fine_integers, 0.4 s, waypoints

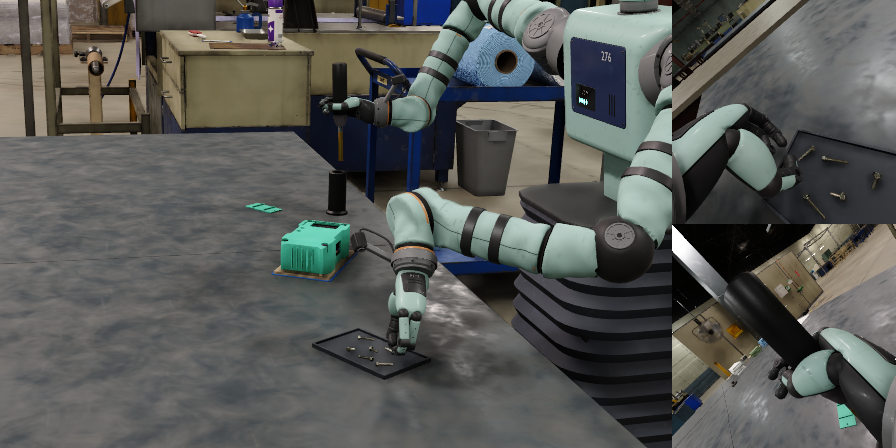R 450 -515 238, 90 43 0, 43 -90 0, 0, tips 13 48 97, 19 40 103, 3 27 98. L 525 279 24, 20 1 -98, -8 -100 -2, 5, tips 15 -27 91, 15 -52 91, 5 -36 62. Base. Camera 919 1483 566, -24 -93 -27, -97 24 3
45005,-51481,23813,-19699,-4493,-19726,0,1321,4788,9731,1931,3973,10303,318,2711,9846,52545,27941,2365,-31071,1206,-3167,479,1500,-2676,9063,1506,-5224,9132,499,-3607,6178,0,0,0

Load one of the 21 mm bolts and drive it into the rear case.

44997,-51476,23850,-19746,-4516,-19693,0,1825,6584,8533,1430,2208,9224,220,2386,9603,52318,27876,1953,-30915,317,-3293,439,1501,-2671,9064,1532,-5204,9171,495,-3618,6182,-1,10,2
